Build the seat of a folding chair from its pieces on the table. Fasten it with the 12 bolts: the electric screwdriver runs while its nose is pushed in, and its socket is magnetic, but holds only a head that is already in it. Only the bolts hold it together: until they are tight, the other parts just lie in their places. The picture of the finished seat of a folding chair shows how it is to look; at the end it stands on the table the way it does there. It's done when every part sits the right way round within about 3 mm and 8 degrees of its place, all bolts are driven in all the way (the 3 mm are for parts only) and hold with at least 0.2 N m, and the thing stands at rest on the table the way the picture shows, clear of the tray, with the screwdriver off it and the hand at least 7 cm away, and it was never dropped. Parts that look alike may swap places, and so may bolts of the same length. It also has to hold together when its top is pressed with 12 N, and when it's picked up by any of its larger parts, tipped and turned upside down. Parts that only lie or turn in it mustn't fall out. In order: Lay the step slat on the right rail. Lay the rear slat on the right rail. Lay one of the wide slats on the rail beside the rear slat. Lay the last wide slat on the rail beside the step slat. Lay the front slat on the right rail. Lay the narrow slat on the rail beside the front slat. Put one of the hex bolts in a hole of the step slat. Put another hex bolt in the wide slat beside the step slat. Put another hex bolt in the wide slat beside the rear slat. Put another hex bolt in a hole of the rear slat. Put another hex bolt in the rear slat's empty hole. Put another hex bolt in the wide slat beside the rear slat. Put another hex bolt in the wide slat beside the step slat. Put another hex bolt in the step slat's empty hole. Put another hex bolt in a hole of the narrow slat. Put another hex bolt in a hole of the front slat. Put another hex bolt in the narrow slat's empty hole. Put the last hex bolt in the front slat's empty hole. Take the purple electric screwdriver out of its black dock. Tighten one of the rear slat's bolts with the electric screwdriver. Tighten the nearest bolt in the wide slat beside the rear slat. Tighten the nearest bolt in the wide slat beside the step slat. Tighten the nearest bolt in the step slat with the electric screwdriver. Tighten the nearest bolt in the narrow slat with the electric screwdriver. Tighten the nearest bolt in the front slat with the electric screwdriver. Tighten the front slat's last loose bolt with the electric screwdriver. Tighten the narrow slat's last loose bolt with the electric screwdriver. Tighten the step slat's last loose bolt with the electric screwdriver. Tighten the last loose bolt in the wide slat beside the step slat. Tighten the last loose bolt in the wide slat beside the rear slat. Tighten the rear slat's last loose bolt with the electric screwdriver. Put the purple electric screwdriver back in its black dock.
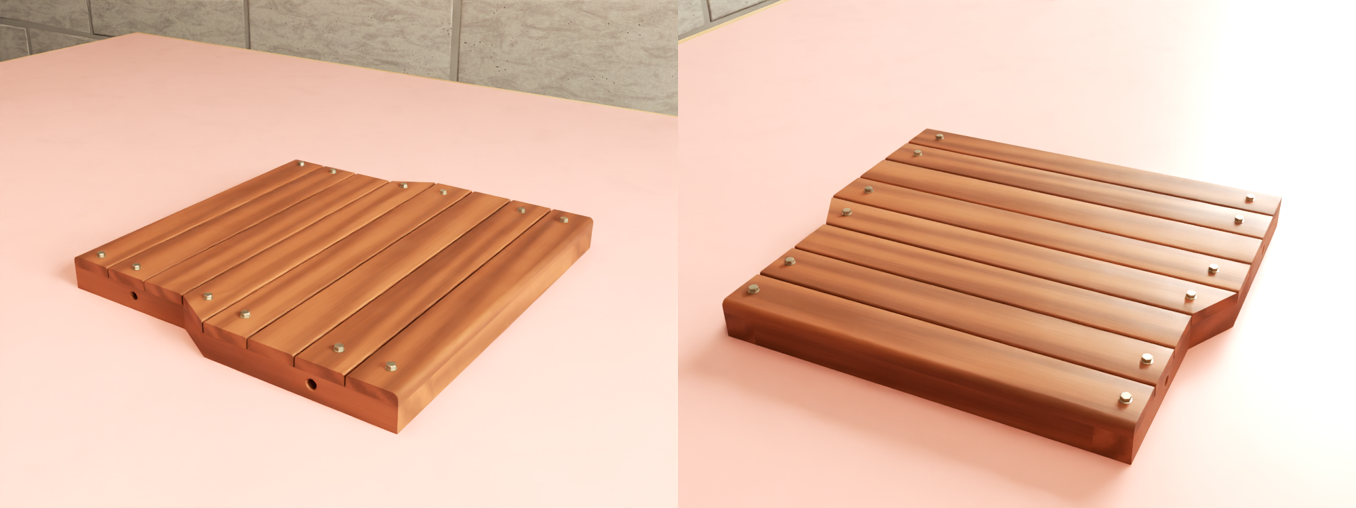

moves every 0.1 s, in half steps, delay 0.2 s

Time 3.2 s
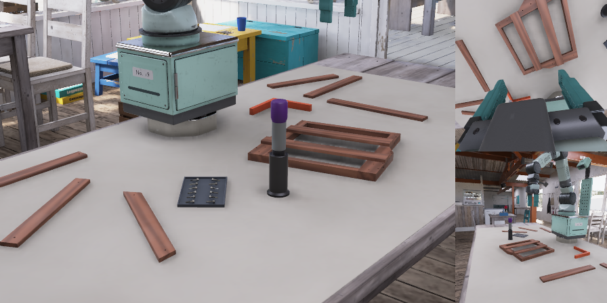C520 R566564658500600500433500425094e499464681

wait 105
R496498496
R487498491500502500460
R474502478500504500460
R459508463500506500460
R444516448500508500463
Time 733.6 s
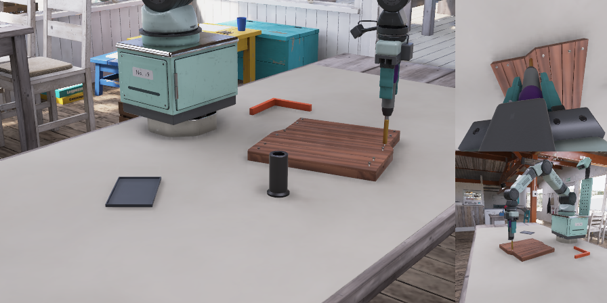C520 R593605636500600500454500411035e533498661

hold
hold
R498510500
hold
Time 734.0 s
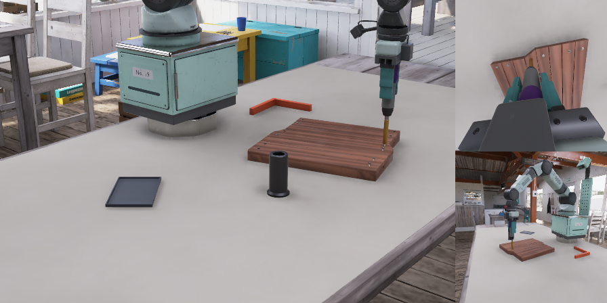C520 R593606636500600500454500411035e533498661

hold
hold
hold
hold
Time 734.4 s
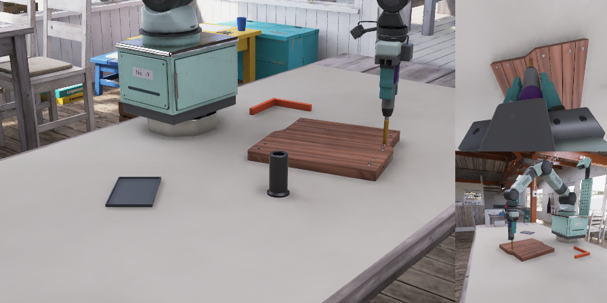C520 R593606636500600500454500411035e533498661

R498510500
hold
hold
hold
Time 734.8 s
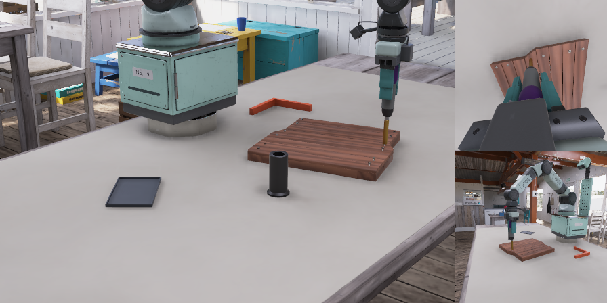C520 R593606636500600500454500411035e533498661

hold
hold
hold
R498510498
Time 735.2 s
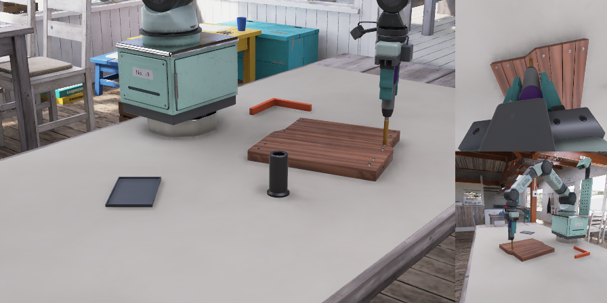C520 R593606636500600500454500411035e533498661

hold
hold
R498508500
hold
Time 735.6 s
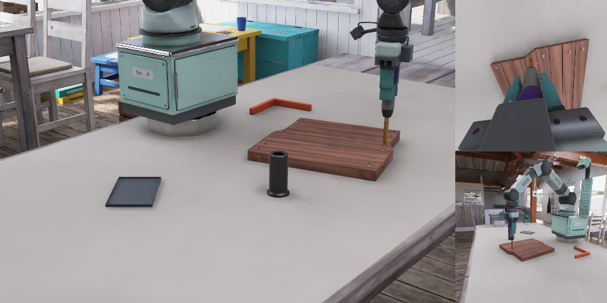C520 R593606635500600501454501411035e533498661

hold
hold
hold
R498510500
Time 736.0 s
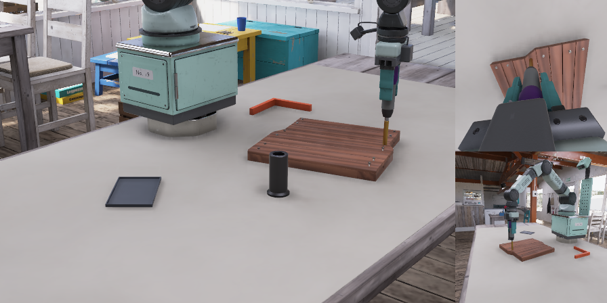C520 R593606636500600500454500411035e533498661

hold
hold
hold
hold
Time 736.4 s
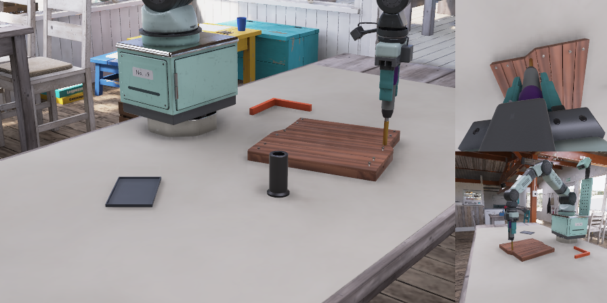C520 R593607636500600500454500411035e533499661

hold
hold
hold
R498510498
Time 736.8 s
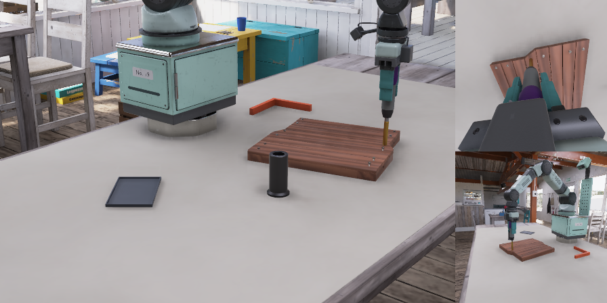C520 R593607636500600500454500411035e533499661

hold
hold
hold
hold
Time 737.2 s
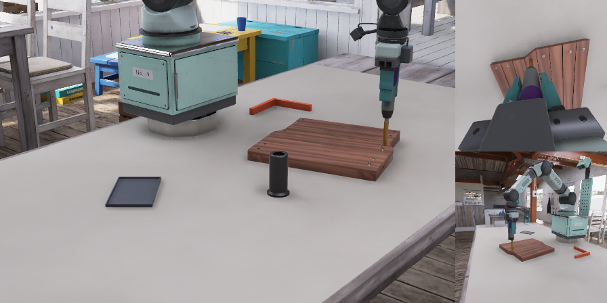C520 R593607636500600501454501411035e533499661

hold
hold
hold
hold
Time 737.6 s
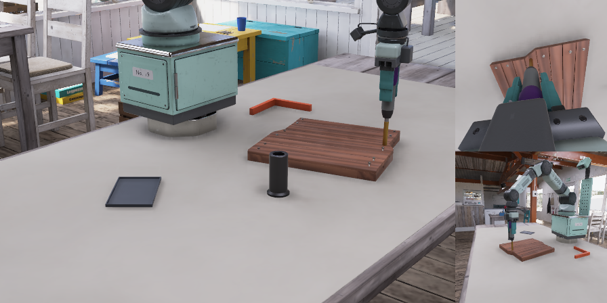C520 R593607636500600500454501411035e533499661

hold
hold
R500510500
hold
R498508500
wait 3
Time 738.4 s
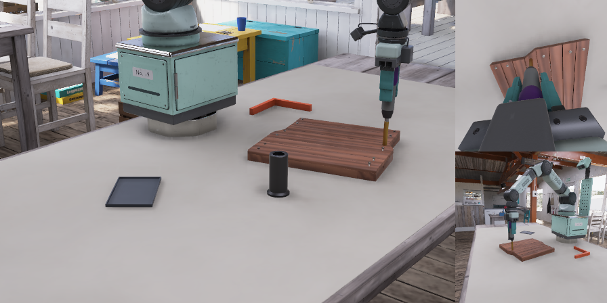C520 R593607636500600500454500411035e533499661

hold
hold
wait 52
R498502498500498500500
R498496498500494500500
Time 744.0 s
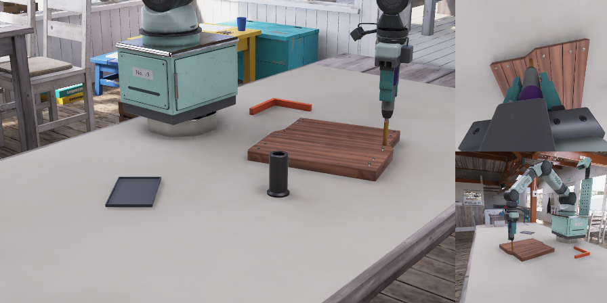C520 R593607636500600500454500411035e533499661

R498492500500492500500
R498490500498494500500
R500482500
R500476496
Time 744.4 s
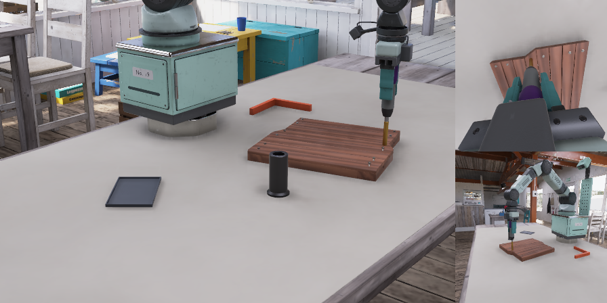C520 R593606636501600500457501410035e533498661

R497484486
R492490473500504500500
R487496461500508500500
R485498459500508500500
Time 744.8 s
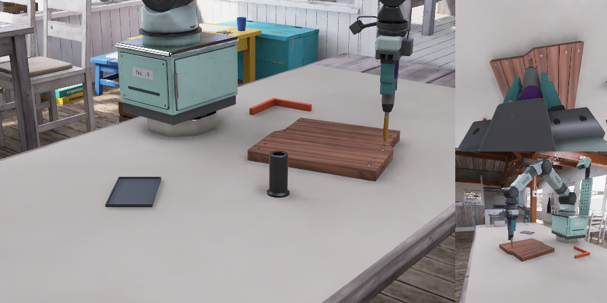C520 R592603634500600500458500409035e531496661

R488500473
R495502488
R500502500
hold
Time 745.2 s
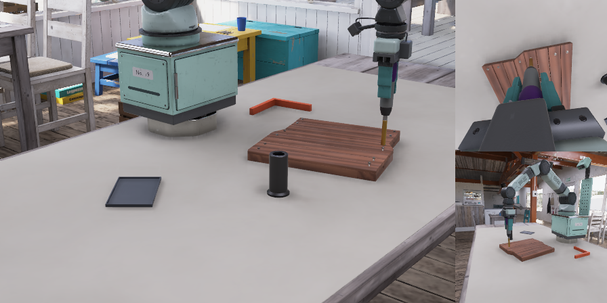C520 R590603627500600500454500411035e530497657

R500500502
R500500500
hold
hold
hold
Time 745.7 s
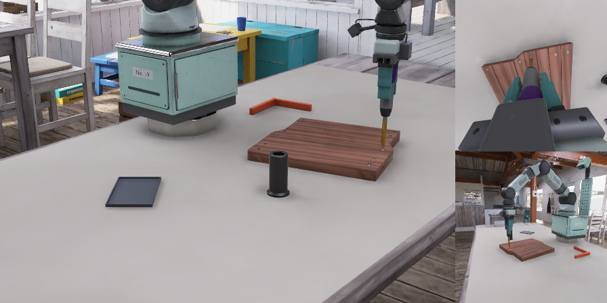C520 R590603627500600500454500411035e530497657

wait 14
R500500500
R500504500
R500508500
R500510500
R500512500
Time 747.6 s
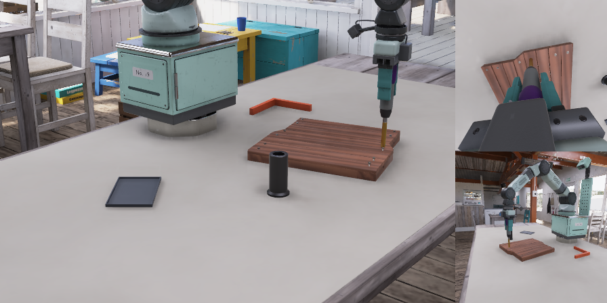C520 R590604627500600500454500411035e530498657

hold
hold
hold
R500506500
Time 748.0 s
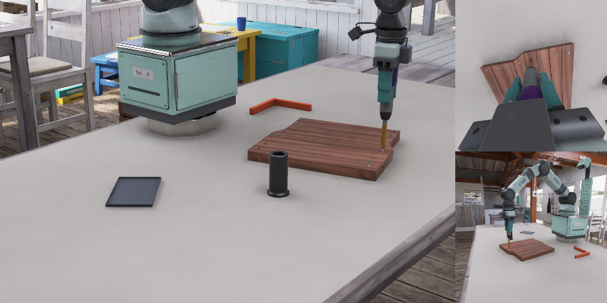C520 R590605627500600500454500411035e531499657

R500508500
hold
hold
R500508500
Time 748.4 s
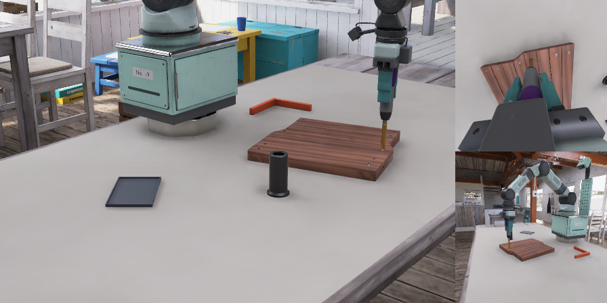C520 R590605627500600500454500411035e531499657

hold
hold
hold
R500508500
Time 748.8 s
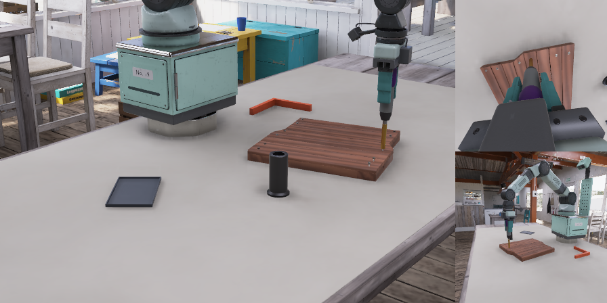C520 R590606627500600500454500411035e531499657

hold
hold
hold
hold
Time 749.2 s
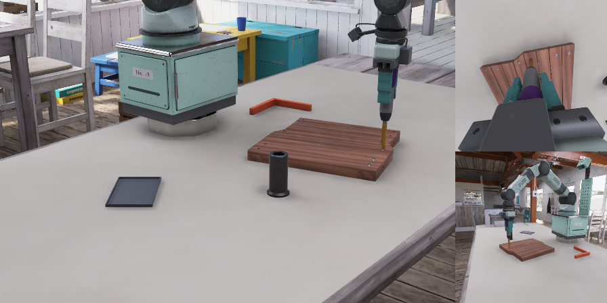C520 R590606627500600500454500411035e531499657

hold
hold
hold
hold
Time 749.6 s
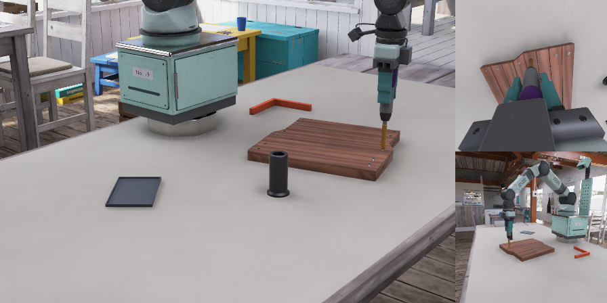C520 R590606627500600500454500411035e531499657

R500508500
hold
hold
hold
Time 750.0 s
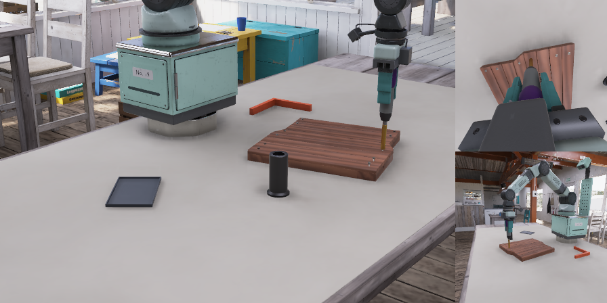C520 R590606627500600500454500411035e531499657

R500508500
hold
hold
hold
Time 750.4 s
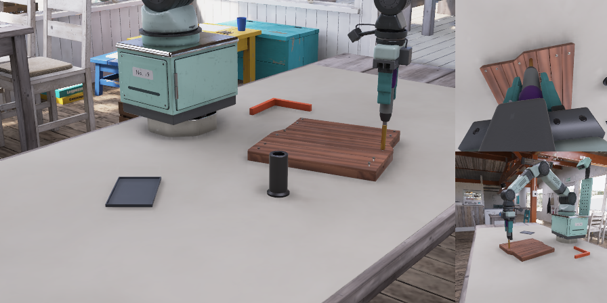C520 R590606627500600500454500411035e531499657

R500508500
hold
hold
hold
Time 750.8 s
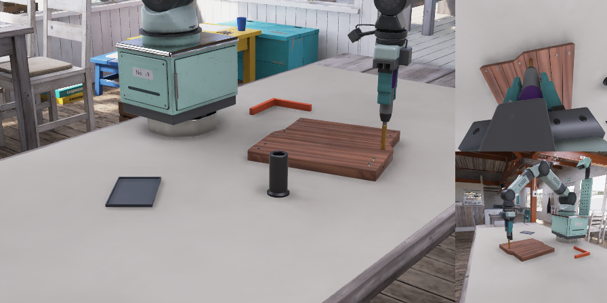C520 R590606627500600500454500411035e531499657

R500508500
hold
hold
R500508500
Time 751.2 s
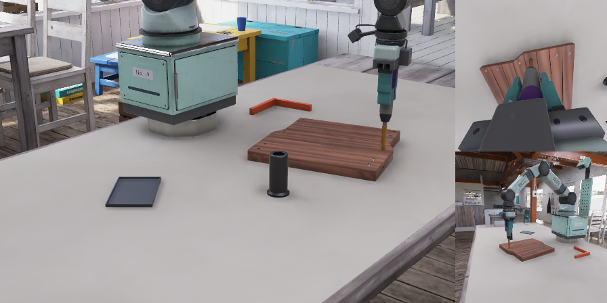C520 R590606627500600500454500411035e531499657

hold
hold
hold
R500508500
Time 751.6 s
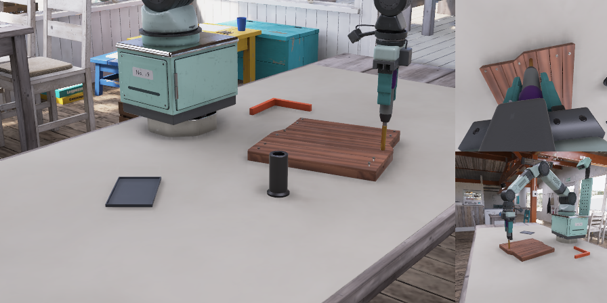C520 R590607627500600500454500411035e531499657

hold
hold
R500508500
hold
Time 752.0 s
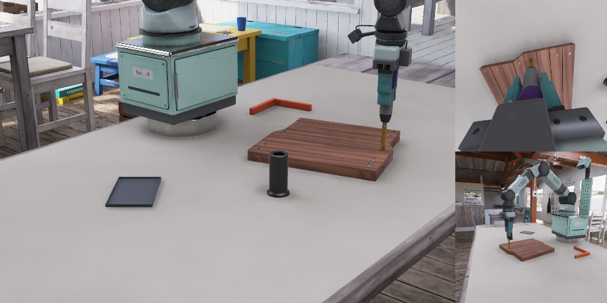C520 R590607627500600500454500411035e531500657

hold
R500508500
hold
hold
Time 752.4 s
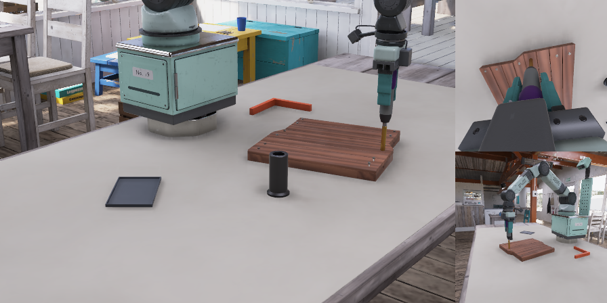C520 R590607627500600500454500411035e531500657

R500508500
hold
hold
hold
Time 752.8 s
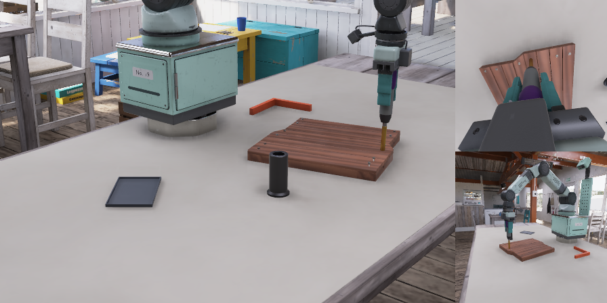C520 R590607627500600500454500411035e531500657

hold
hold
hold
R500510500
hold
R500508500
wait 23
R500506500
R500500500500498500500
R500494500500494500500
R500492500500492500500
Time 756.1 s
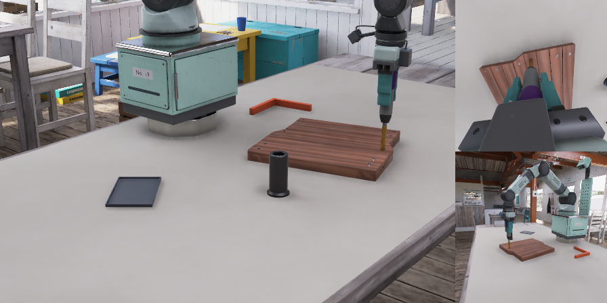C520 R590607627500600500454500411035e531500657

R500490500500494498500
R500482500
R498476496
R491484483
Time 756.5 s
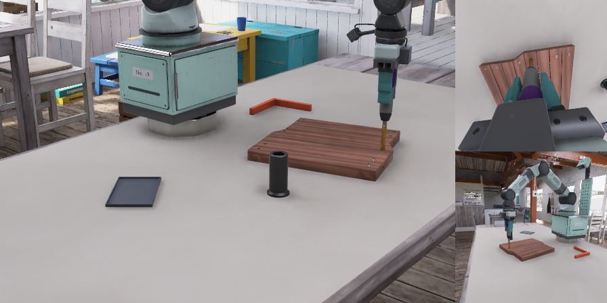C520 R590605627501600500458500409035e531499657

R482492467500502502500
R474496452500504502500
R468498442500506500500
R468500442
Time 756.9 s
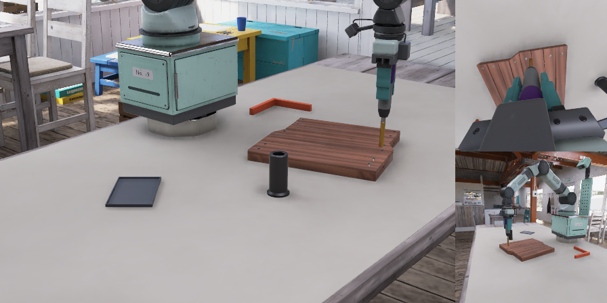C520 R587602622500600500457500410035e529497655

R472500452500504500500
R486500473
R493502488
hold
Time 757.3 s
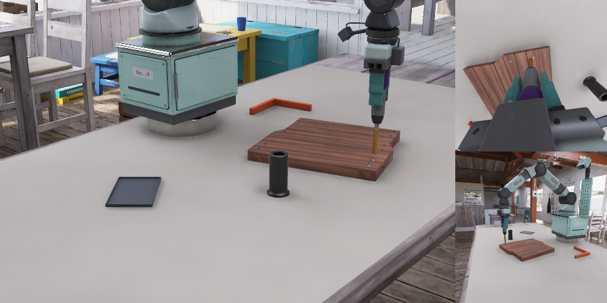C520 R581603611500600500454500411035e525498649

R500500500
R502498500
hold
hold
hold
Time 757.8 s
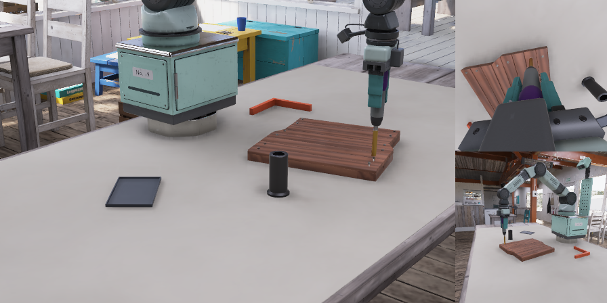C520 R581603611500600500454500411035e525499648

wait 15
R500500500
R500504500
R500508500
R500508500
R500510500
hold
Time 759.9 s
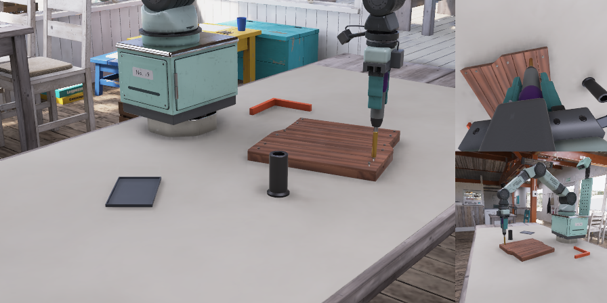C520 R581604611500600500454500411035e526499648

hold
R498508502
hold
R500508500
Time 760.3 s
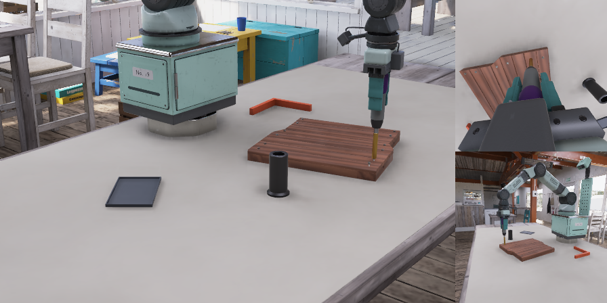C520 R581605611500600500454500411035e526500648

hold
R498508500
hold
R498508500
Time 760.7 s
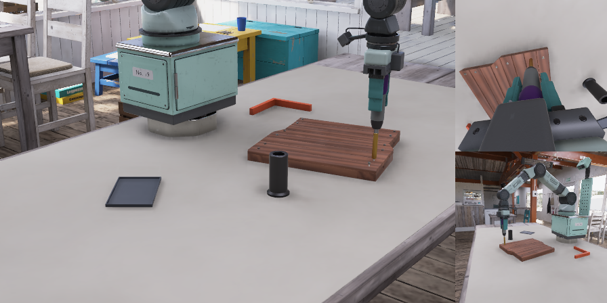C520 R581605610500600500454500411035e526500648

hold
hold
R498510500
hold
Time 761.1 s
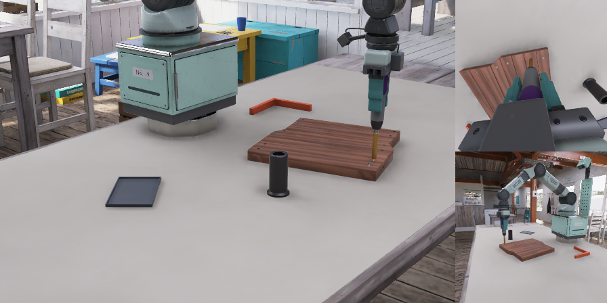C520 R581605610500600500454500411035e526500648

hold
hold
hold
hold
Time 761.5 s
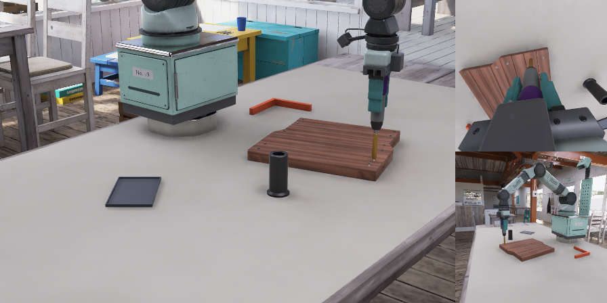C520 R581606610500600500454500411035e526500648

hold
hold
hold
R500508502
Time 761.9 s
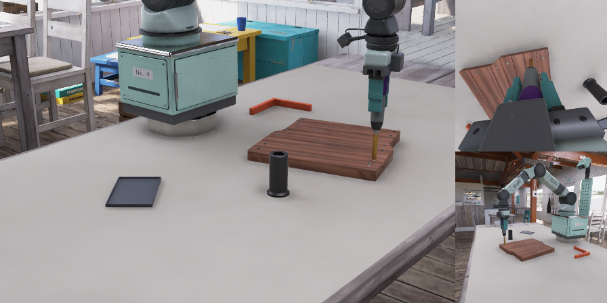C520 R581606610500600500454500411035e526500648

hold
R498510500
R498510500
hold
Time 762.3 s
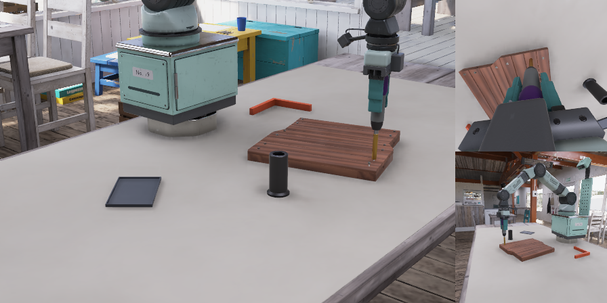C520 R581606611500600500454500411035e526500648

hold
hold
hold
hold
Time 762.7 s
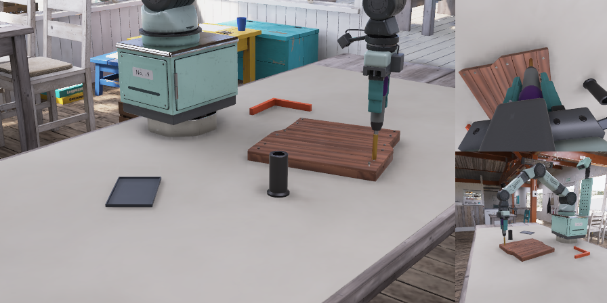C520 R581606610500600500454500411035e526500648

R498510500
hold
hold
hold
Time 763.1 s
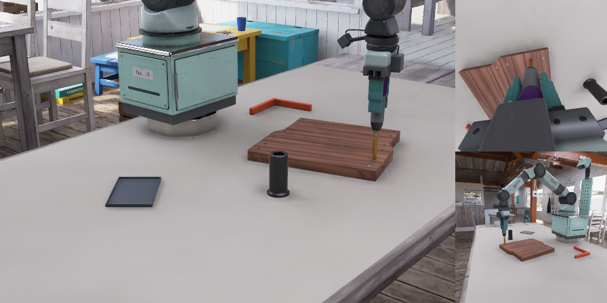C520 R581606610500600500454500411035e526500648

hold
hold
R498510502
hold
